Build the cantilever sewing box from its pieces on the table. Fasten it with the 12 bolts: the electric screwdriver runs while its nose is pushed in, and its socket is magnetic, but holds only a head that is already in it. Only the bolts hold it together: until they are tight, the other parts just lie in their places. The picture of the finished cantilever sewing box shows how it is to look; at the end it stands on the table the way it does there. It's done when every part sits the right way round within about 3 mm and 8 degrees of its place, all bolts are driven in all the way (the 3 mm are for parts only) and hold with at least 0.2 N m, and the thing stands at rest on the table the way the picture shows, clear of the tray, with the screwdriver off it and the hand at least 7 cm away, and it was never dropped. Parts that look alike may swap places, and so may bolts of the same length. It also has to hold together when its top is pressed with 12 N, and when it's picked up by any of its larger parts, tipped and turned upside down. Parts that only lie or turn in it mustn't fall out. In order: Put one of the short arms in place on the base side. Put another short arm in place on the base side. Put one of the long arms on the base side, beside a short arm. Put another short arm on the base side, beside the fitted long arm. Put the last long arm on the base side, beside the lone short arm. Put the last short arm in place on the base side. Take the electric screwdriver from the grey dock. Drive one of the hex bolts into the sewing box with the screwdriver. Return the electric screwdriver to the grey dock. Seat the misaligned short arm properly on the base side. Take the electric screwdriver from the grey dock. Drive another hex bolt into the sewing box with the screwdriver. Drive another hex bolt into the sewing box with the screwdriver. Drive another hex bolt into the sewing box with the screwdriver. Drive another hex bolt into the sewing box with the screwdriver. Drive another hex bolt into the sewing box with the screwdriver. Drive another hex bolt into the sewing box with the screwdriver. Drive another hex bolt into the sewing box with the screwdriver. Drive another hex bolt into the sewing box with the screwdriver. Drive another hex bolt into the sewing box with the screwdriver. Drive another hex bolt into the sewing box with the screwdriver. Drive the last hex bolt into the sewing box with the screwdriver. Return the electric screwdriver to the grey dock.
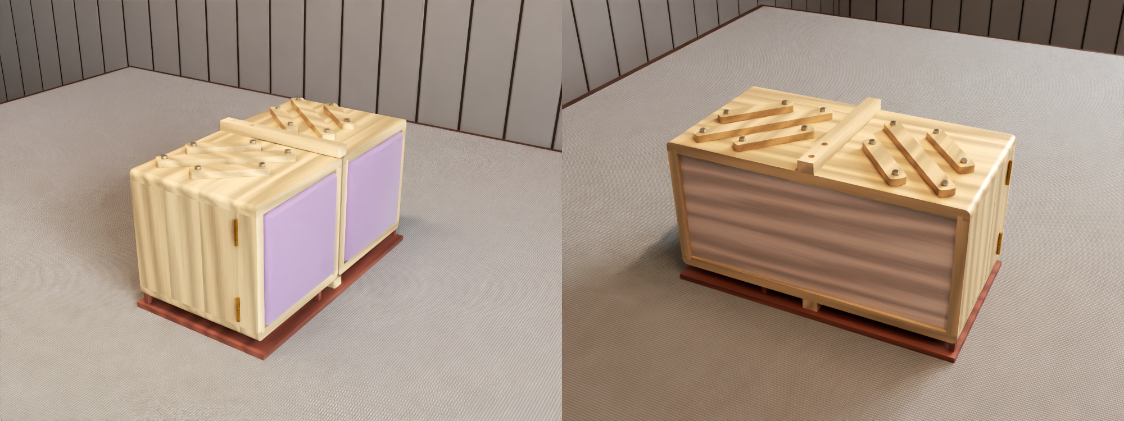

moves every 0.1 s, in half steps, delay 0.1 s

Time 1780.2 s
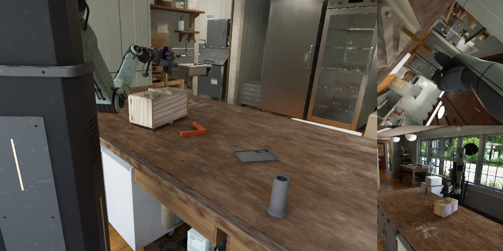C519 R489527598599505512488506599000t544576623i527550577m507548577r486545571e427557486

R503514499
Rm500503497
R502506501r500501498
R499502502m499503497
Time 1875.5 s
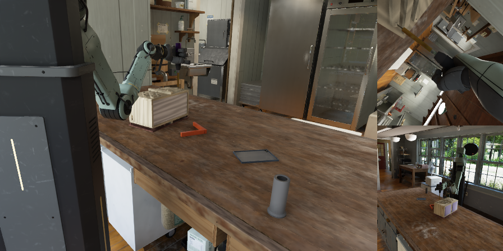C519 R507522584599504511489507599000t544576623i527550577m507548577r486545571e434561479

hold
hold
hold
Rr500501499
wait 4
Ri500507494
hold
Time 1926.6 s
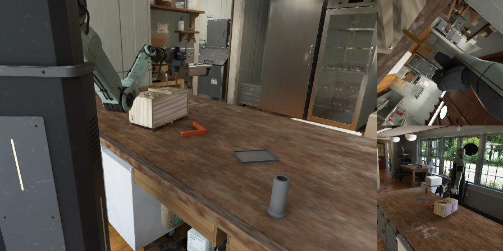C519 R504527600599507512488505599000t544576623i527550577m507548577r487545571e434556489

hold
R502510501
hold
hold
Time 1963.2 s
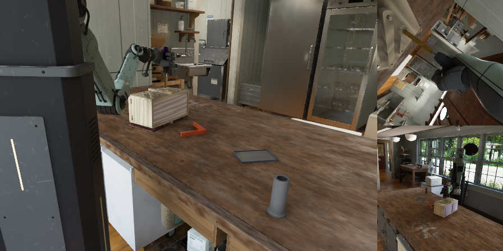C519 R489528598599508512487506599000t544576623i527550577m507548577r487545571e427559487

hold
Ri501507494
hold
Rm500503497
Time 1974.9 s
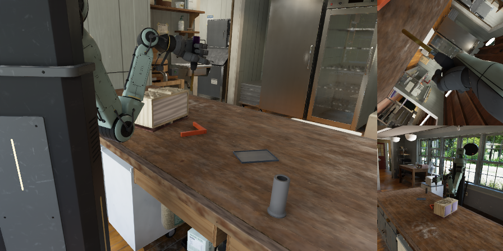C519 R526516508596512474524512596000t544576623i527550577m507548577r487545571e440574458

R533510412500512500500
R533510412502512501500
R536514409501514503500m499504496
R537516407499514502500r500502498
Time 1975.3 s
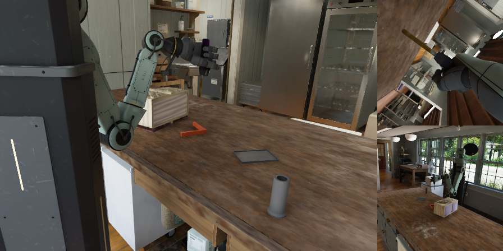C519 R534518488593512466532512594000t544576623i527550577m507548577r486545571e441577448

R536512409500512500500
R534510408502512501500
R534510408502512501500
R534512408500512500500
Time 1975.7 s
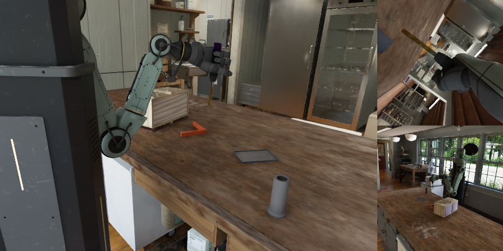C519 R542521466590513458541512590000t544576623i527550577m506548577r486545571e441579439

R532514407500512500500m500504496
R532514407500512500500
R531512409501512498500
R532510407501512498500m501504496r501501497
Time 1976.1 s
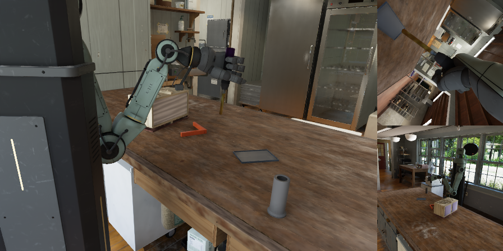C519 R549525445586512450549511587000t544576623i527550577m507548577r486545571e440580431

R532512407503512499500
R532514407502512501500
R529512408500512500500i501507494
R529512408499512497500
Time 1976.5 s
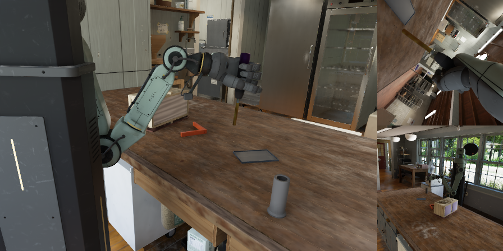C519 R556528424581512443556510582000t544576623i527550577m507548577r487545571e440580426

R529514408501512498500
R530516410501512498500r499502498
R530514410501512498500
R530514410499514497500
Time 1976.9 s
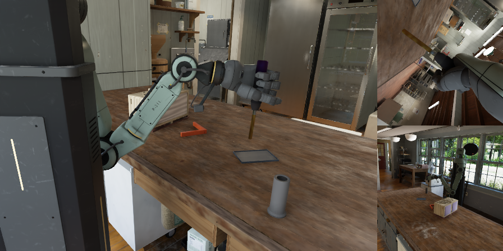C519 R563531403576510436563509577000t544576623i527550577m507548577r487545571e441580421

R528516409499514497500m499504496
R527518411499512497500
R528518414499512497500
R525514426501510498500
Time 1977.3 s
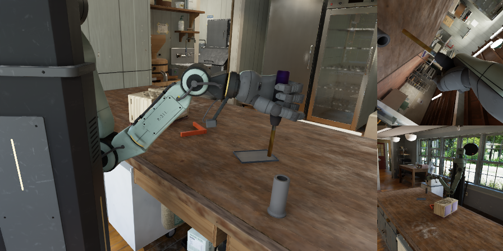C519 R569535382570508429571508570000t544576623i527550577m507548577r487545571e444579417

R518508448500508500500
R511504471500504500500
R504500490
Rm500504496
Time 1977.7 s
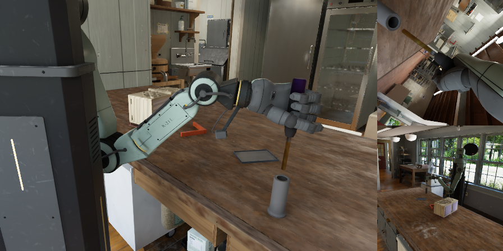C519 R572537372566507426574507567000t544576623i527550577m507548577r486545571e447578414

hold
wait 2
R500498500503500499500
hold
Rm501504496
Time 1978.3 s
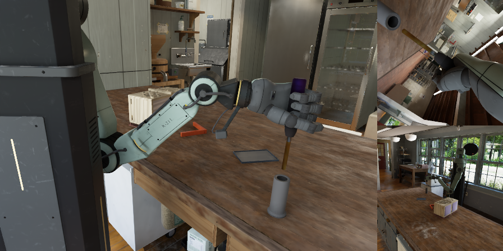C519 R572537372566507426574507567000t544576623i527550577m507548577r486545571e447578414

hold
hold
hold
hold
Rm500504496
hold
hold
Rm499504496r500501497
hold
hold
Ri500507494
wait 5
Ri501507494
Rm501504497r500502498
R499504502
R497522501
R497540501501500503500
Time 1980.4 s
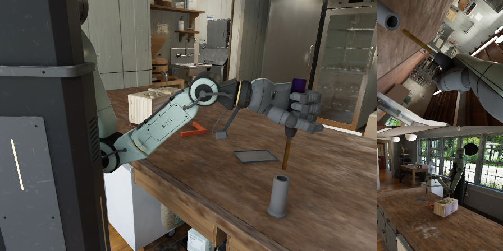C519 R572537372566507426574507567000t544576623i527550577m507548577r487545571e447578414

R499552502
R500556500
R500558500
R500556500m499504496
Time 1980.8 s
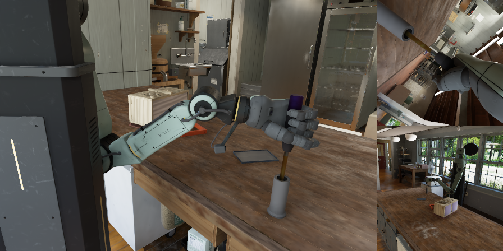C519 R572548372566507426574507567000t544576623i527550577m507549578r487545571e441580415

R498552499
R497546498
R497532501
R497518501
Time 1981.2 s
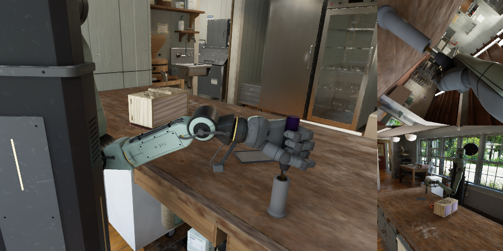C519 R572560372566507426574507567000t544576623i527550577m507548577r487545571e436581417

R499508502
R500500500
hold
hold
hold
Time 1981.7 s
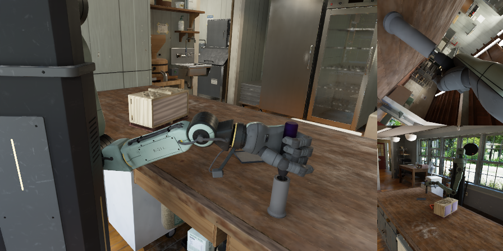C519 R572563372566507426574507567000t544576623i527550577m507548577r487545571e435581417

Rm501503496
R500500500
R498502499
R498504499
R497506501
R499508502m500504496
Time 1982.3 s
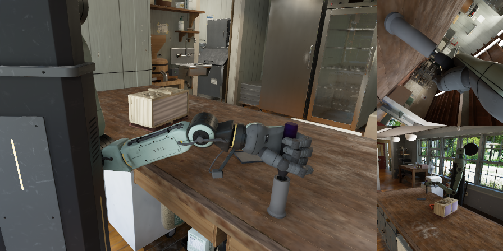C519 R572563372566507426574507567000t544576623i527550577m507548577r487545571e435581417

R499510502
R500510500
R500510500
R498510499
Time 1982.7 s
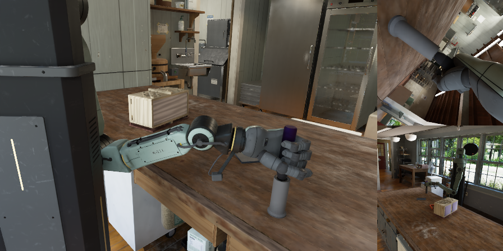C519 R572565372566507426574507567000t544576623i527550577m507548577r487545571e434581418

R498508499m499504496
R500506500
R499506502
Rm500504497
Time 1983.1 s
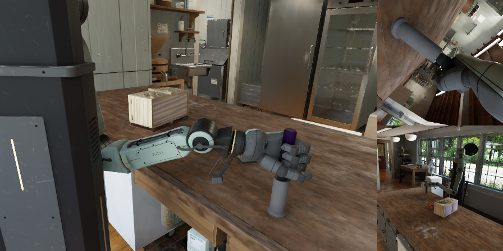C519 R572567372566507425574507567000t544576623i527550577m507548577r487545571e434581418

hold
hold
R498500499
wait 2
R497500501498500499500t499500501i500498504m500500501r499500500
Rt498487511i499491525m500498514r500499503
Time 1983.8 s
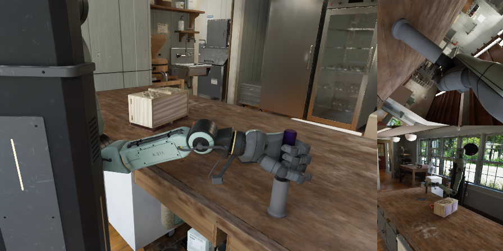C519 R572568372566507425574507566000t544576623i527550577m507549578r487545571e434581418

R498502499499498502500t494462525i501513560m500512547r500499532
Rt487433524i502557569m499550566r498525564
Rt478433512i502581547m499575554r497574567
R500500500t484458502m499556524r498574541
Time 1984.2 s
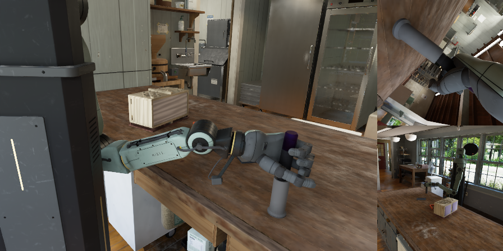C519 R572568372566507425574507566003t539539648i528561639m507560626r486544606e433581418

Rt488476496i499527496
Rt494488497i499508498m499513499r500517498
Rr500511498
hold
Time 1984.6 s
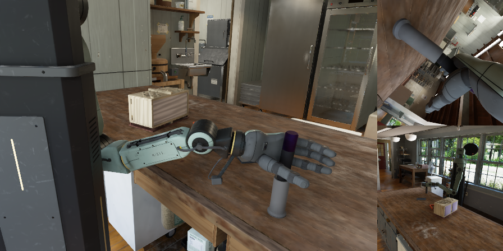C519 R572568372566507425574508567110t521491649i528622650m505618650r484618647e433581418

R499500502r500505499
R492496509
R482492522
R465488542
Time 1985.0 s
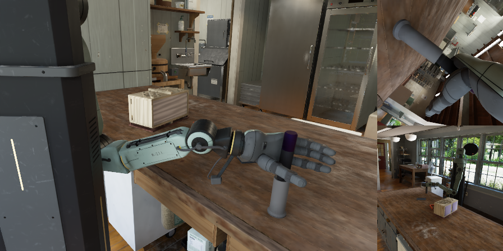C519 R571567373566507425574508567115t519487647i527625649m505625650r484626645e433581418

R447484559
R439482568
R439480571
R446482563
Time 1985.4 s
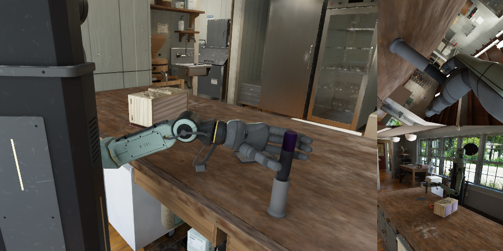C519 R560564384566507426574508567115t519487647i527625649m505625650r484626645e422582422

R457486551
R476492527
R494496510
hold
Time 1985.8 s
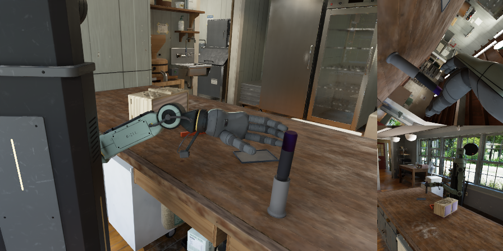C519 R551561395566507426574508567115t519487647i527625649m505625650r484626645e412582423

hold
hold
hold
hold
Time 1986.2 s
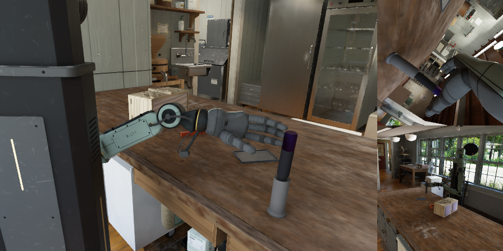C519 R551561396566507426574508567115t519487647i527625649m505625650r484626645e412582423

hold
hold
hold
hold
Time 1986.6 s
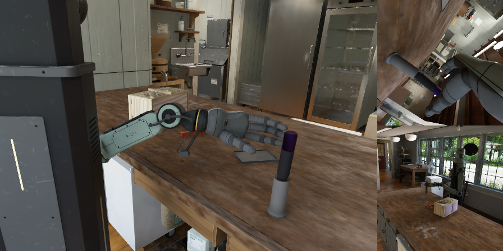C519 R551561396566507426574508567115t519487647i527625649m505625650r484626645e412582423

hold
hold
hold
hold
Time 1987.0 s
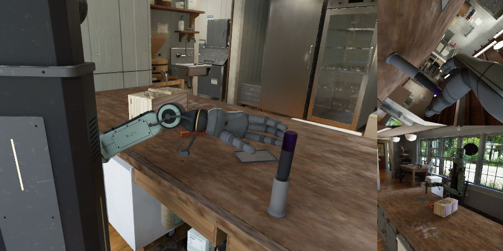C519 R551561396566507426574508567115t519487647i527625649m505625650r484626645e412582423

done
